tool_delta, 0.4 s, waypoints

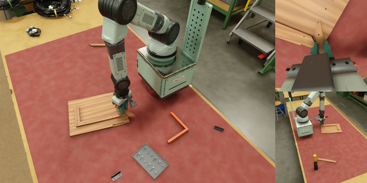R -85 871 631, -1 100 0, 64 1 77, 22. Camera 1690, -1 76 65, 100 1 0

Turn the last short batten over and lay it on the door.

R551512505500500560478
